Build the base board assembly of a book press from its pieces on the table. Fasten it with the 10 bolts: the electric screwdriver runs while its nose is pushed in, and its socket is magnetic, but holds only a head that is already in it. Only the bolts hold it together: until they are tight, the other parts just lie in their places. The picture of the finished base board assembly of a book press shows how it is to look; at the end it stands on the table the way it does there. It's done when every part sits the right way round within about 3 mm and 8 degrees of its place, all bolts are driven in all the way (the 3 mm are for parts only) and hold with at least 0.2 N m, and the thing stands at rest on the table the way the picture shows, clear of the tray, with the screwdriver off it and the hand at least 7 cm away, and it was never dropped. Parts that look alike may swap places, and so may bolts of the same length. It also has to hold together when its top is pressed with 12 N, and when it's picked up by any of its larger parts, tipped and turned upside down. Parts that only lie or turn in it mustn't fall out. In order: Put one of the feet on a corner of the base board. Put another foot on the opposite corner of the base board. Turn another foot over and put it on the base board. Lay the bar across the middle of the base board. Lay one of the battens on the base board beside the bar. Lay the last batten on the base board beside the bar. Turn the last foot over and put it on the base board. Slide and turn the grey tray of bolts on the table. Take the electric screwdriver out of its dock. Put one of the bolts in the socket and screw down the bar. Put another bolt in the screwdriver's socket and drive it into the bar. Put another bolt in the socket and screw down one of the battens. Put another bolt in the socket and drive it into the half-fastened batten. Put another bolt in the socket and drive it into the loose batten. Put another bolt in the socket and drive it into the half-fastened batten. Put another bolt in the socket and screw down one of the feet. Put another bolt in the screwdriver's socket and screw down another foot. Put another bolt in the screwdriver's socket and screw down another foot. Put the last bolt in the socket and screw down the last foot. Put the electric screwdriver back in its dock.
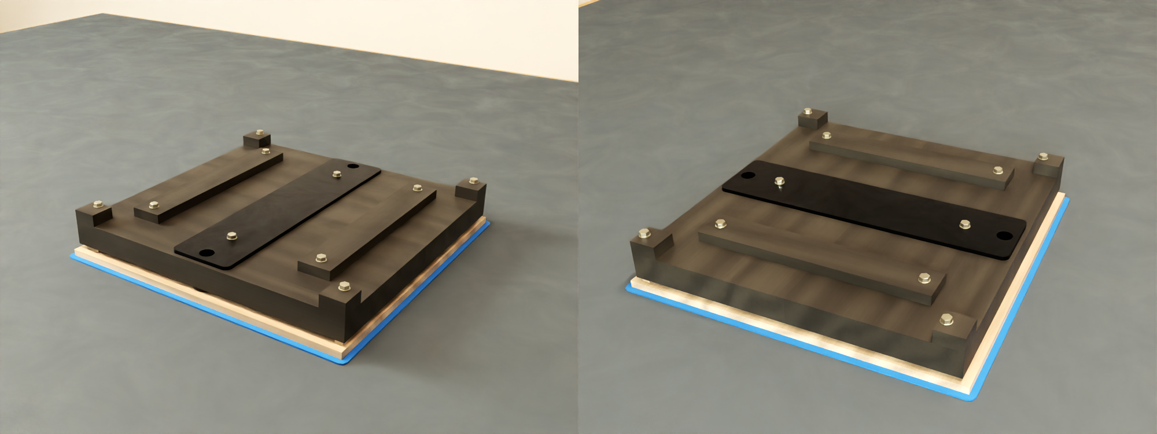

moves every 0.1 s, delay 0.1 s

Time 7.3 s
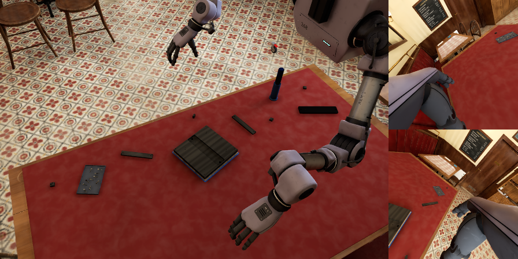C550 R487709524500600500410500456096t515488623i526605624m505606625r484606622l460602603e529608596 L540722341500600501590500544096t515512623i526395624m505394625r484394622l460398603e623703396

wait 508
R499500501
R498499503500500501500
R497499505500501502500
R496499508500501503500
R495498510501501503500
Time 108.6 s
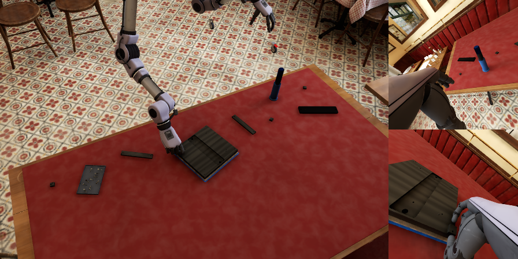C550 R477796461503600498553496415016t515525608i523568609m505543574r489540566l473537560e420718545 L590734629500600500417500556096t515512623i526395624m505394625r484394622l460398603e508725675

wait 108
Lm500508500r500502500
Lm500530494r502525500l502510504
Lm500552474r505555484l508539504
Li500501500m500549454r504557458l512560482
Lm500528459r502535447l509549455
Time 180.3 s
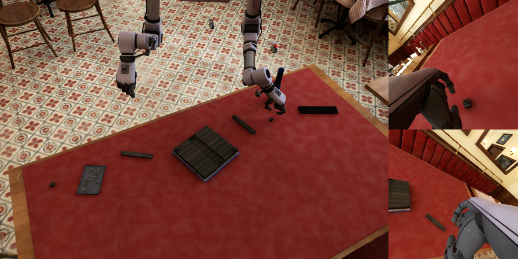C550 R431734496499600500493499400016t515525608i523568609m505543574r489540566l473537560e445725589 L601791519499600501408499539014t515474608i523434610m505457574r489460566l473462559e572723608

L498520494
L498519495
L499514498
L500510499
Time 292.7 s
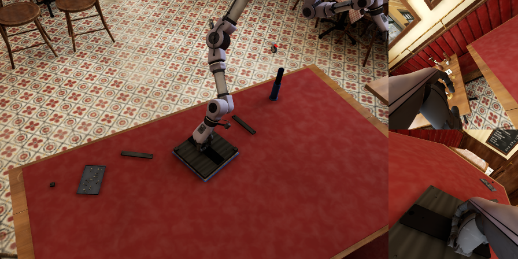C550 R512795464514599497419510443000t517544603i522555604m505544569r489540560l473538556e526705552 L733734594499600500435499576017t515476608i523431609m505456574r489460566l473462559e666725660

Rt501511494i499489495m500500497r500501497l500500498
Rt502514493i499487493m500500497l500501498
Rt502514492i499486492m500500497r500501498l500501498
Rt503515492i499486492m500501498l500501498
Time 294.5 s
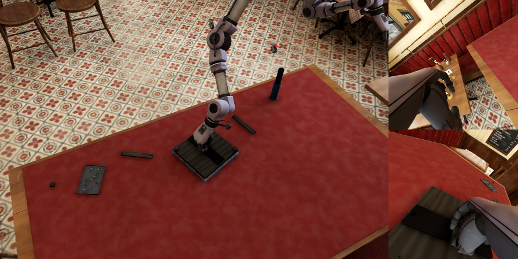C550 R513795463514599497419510443000t513547606i521550607m505545563r488543556l472540550e527705551 L733734594499600500435499576017t515476608i523431609m505456574r489460566l473462559e666725660

R502500503t503496501i500500501m500499506r500498507l500499504
R502500504t502489502i501507502m500498508r500500507l501498506
R500500504t502487502i501509502m500499507r500499506l500498506
R499500503t501486501i501512501m500500505
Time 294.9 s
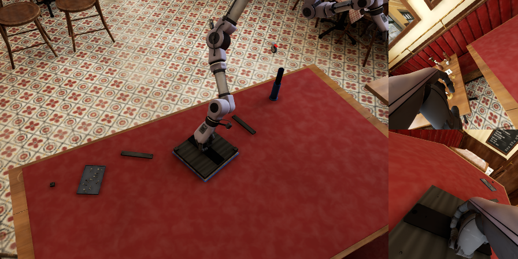C550 R513795464514599497419510443000t515541607i521553609m505543569r488541562l473539555e526705552 L733734594499600500435499576017t515476608i523431609m505456574r489460566l473462559e666725660

R498500501t500488500i501511500
R496500498t500489500i501510500
R496500496t500490501i501512500
Rt500489502i501510502
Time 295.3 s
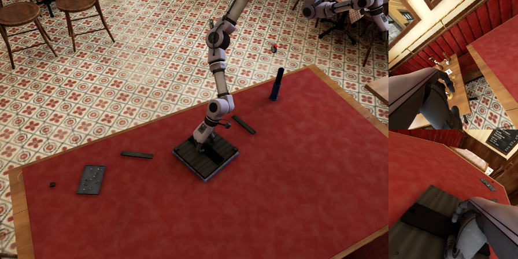C550 R512795464514599497419510443018t515523608i523570610m505543574r489540566l473537560e525705552 L733734595499600500435499576017t515476608i523431609m505456574r489460566l473462559e666725660

R499500500
hold
Rt500499500i500501500
hold
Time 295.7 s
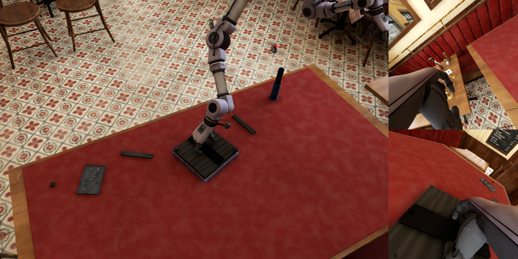C550 R512795464514599497419510443031t515514610i524578611m505543574r489540566l473537560e526705552 L733734595499600500435499576017t515476608i523431609m505456574r489460566l473462559e666725660

hold
R500500500
hold
hold
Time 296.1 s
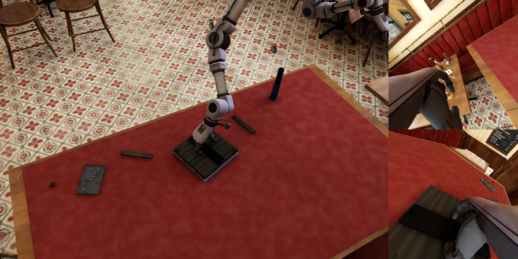C550 R512795463514599497419510443031t515514610i524579611m505543574r489540566l473537560e526705552 L733734594499600500435499576017t515476608i523431609m505456574r489460566l473462559e666725660

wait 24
R499500499
R497500497
R497500496
R498499497
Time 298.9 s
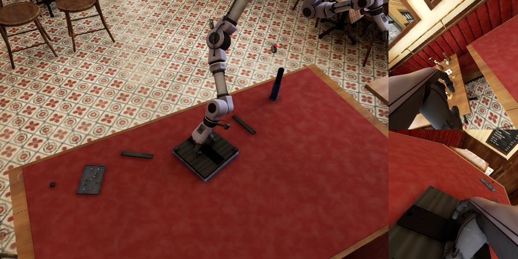C550 R511795463514599497419510443031t515514610i524579611m505543574r489540566l473537560e526705551 L733734594499600500435499576017t515476608i523431609m505456574r489460566l473462559e666725660

R498500499
hold
R502500502
R505500504
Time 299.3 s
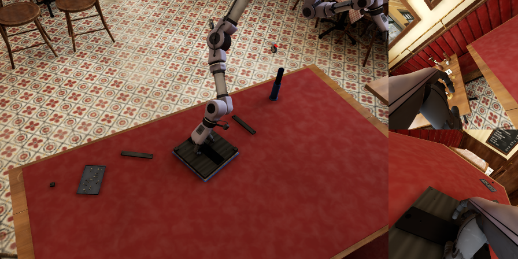C550 R510795462514599497419510443031t515514610i524579611m505543574r489540566l473537560e527704550 L733734594499600500435499576017t515476608i523431609m505456574r489460566l473462559e666725660

R505500505
R505500504
R504500504
R503500503
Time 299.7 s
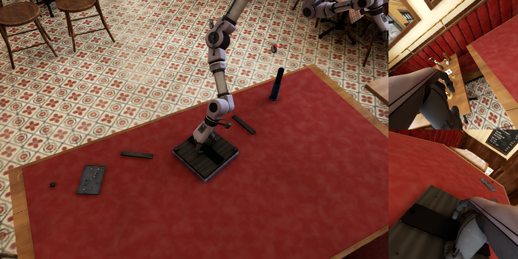C550 R513794464514599497419510443031t515514610i524579611m505543574r489540566l473537560e525705552 L733734594499600500435499576017t515476608i523431609m505456574r489460566l473462559e666725660

R502500502
hold
R499501499i500498500
R496501496
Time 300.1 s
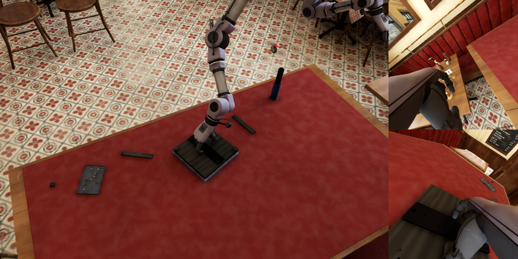C550 R513794465514599497419510443032t515514610i524580611m505543574r489540566l473537560e525705553 L733734594499600500435499576017t515476608i523431609m505456574r489460566l473462559e666725660

R496500496
hold
hold
hold
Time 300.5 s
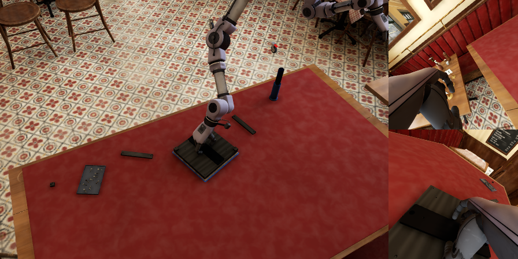C550 R512794463514599497419510443031t515515610i524578611m505543574r489540566l473537560e526705552 L733734594499600500435499576017t515476608i523431609m505456574r489460566l473462559e666725660

hold
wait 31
Rt500502498i500499498
Rt500505498i499496498
Ri500496499
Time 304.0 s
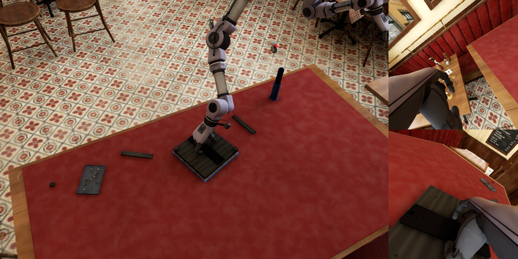C550 R512794464514599497419510443030t515515609i524578611m505543574r489540566l473537560e526705552 L733734594499600500435499576017t515476608i523431609m505456574r489460566l473462559e666725660

Rt500505500i499495500
Rt500505500i499495500
Ri500501500
Ri500502500
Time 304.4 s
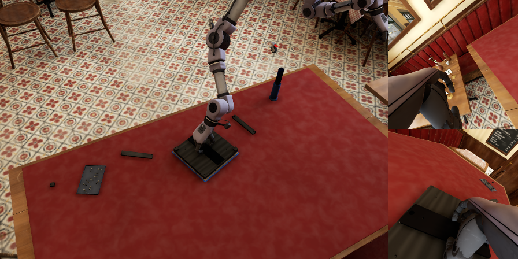C550 R512794464514599497419510443020t515522608i523571610m505543574r489540566l473537560e526705552 L733734594499600500435499576017t515476608i523431609m505456574r489460566l473462559e666725660

Rt500502500
Rt500502500i500501500
Rt500502500
Rt500502500
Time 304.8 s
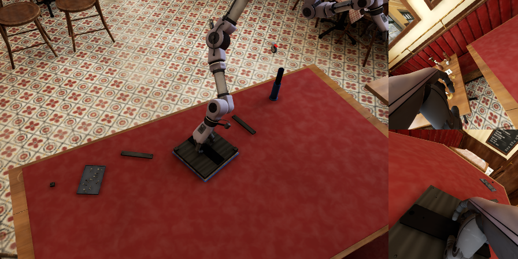C550 R512794464514599497419510443019t515525608i523574610m505543574r489540566l473537560e526705552 L733734594499600500435499576017t515476608i523431609m505456574r489460566l473462559e666725660

hold
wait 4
Rt500499500i500497499
Rt501506498i499490497m500500498r500500498l500500498
Rt502514494i499484493m500500497r500500497l500500497
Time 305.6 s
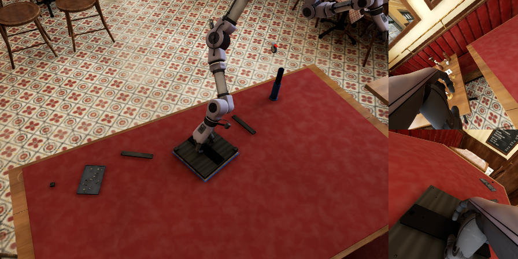C550 R512794464514599497419510443017t515526608i523574609m505543574r489540566l473537560e526705552 L733734594499600500435499576017t515476608i523431609m505456574r489460566l473462559e666725660

Rt502519492i499482491m500500497r500500497
Rt501515494i499487495m500500497r500500497l500500497
Rt500509498i499493499m500500497r500500497
Rt501507499i500494500m500500497r500500497l500500498
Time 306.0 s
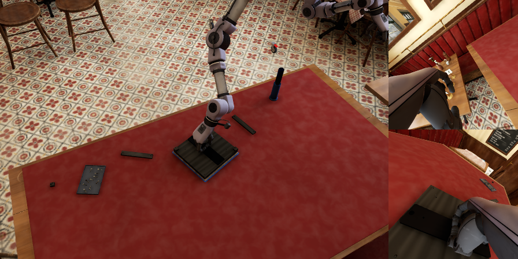C550 R512794464514599497419510443000t517543602i522555602m505543570r489540562l473537556e526705552 L733734594499600500435499576017t515476608i523431609m505456574r489460566l473462559e666725660

Rt501509497i499491498m500500497r500501497l500501498
Rt501511495i499488496m500500497r500501497l500501498
Rt502513493i499486493m500500497l500501498
Rt502514492i499486492m500500497r500501498l500501498
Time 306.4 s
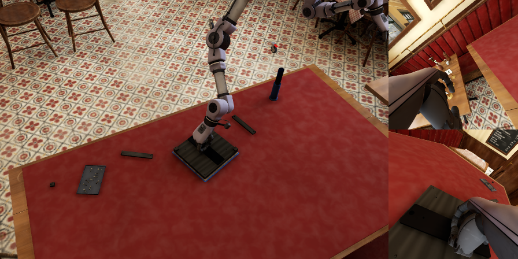C550 R512794464514599497419510443000t517544605i522554606m505543566r488541558l473538553e526705552 L733734594499600500435499576017t515476608i523431609m505456574r489460566l473462559e666725660

Rt503516491i499485491m500501498
Rr500501499l500501499
Rt503516490i499485490m500501499r500501499l500501499
Rt503517489i499484489l500501499
hold
Ri499484489
Rt504517489i499484489
Ri499484489
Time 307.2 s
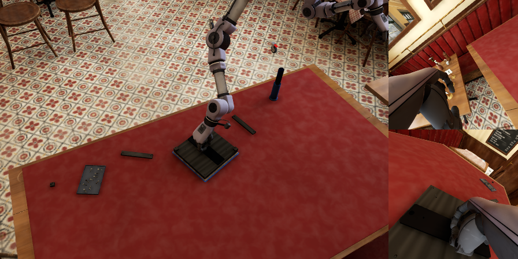C550 R512794464514599497419510443000t515545606i521552608m505545563r488543555l472540551e526705552 L733734594499600500435499576017t515476608i523431609m505456574r489460566l473462559e666725660

R501500498i499484489
R502500497t506517489
R503500497
Ri499485489
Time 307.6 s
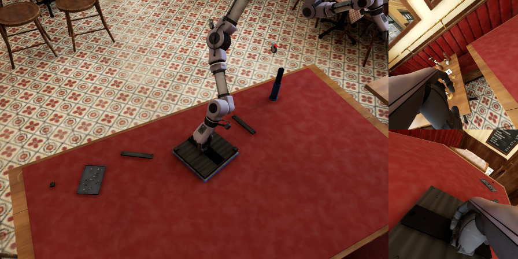C550 R512794463514599497419510443000t513547606i521550607m505545563r488543555l472540551e526705551 L733734594499600500435499576017t515476608i523431609m505456574r489460566l473462559e666725660

R499500499t505509494i499491493m500500501r500499502l500500501
R498500498t503497501i500502500m500499506r500499505l500499504
R497500498t501490505i500506504m500499509r500496507l501498506
R496500499t501486505i501510504m500501507r500498508l500499505
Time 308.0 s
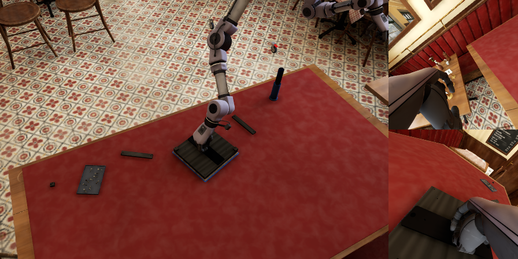C550 R512795462515599497419510443000t512550604i521548606m505544567r488542559l472539553e527705550 L733734594499600500435499576017t515476608i523431609m505456574r489460566l473462559e666725660

R496500501t500484504i501512503m500500506l500499505
R497500501t501484503i501513502
R500500503t503487502i501511501
R503500504t503488501i501511500
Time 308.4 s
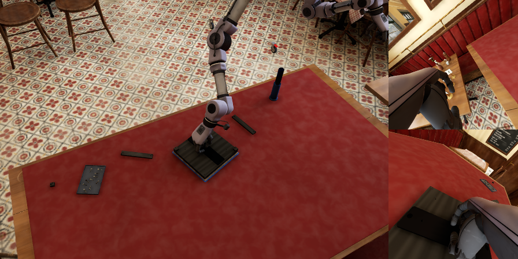C550 R511795462514599497419510443006t512532608i522562610m505544574r489540566l473538559e527705550 L733734594499600500435499576017t515476608i523431609m505456574r489460566l473462559e666725660

R503500504t502489500i501511500
Rt501490500i501511500
Rt501492501i501508502
R500500500t500495501i500504501
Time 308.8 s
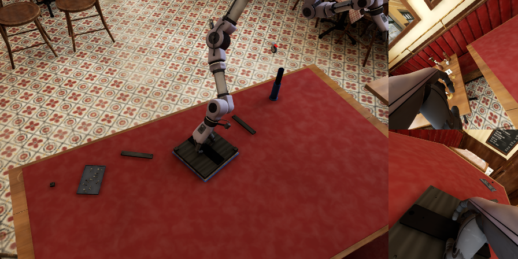C550 R512794463514599497419510443027t515518609i524576610m505544574r489540566l473538559e526705552 L733734594499600500435499576017t515476608i523431609m505456574r489460566l473462559e666725660

hold
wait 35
R499500499
R497500497
R497500496
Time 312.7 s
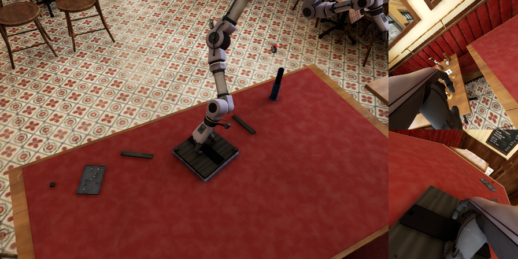C550 R512795463514599497419510443031t515515610i524578611m505544574r489540566l473538559e526705551 L733734594499600500435499576017t515476608i523431609m505456574r489460566l473462559e666725660

R498499497
R498500498
hold
R501500502
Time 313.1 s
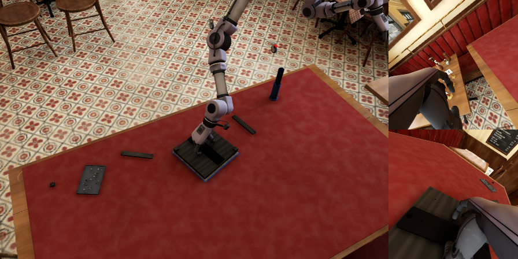C550 R510794462514599497419510443031t515514610i524578611m505544574r489540566l473538559e527704550 L733734594499600500435499576017t515476608i523431609m505456574r489460566l473462559e666725660

R504500505
R505500506
R506500504
R504500503
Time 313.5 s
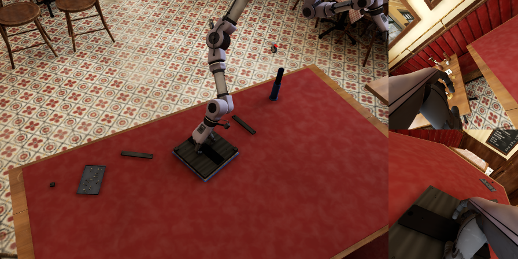C550 R511794463514599497419510443031t515514610i524578611m505544574r489540566l473538559e525705552 L733734594499600500435499576017t515476608i523431609m505456574r489460566l473462559e666725660

R503500503
R502500502
hold
R499501500
